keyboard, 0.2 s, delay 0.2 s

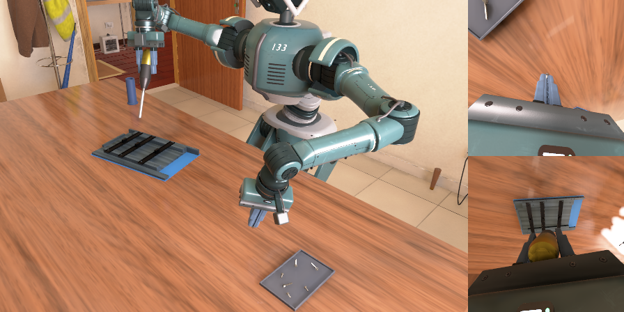R -280 385 1233, 0 98 -22, 95 -7 -31, 37. L 59 582 707, -22 94 25, -98 -22 -2, 2. Base. Camera 647, 1 50 87, 100 -2 0

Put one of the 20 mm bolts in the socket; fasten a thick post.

R> r3 s3 i2 q20 j7 x37 L> a23 r4 w28 i1 e11 j9 x2
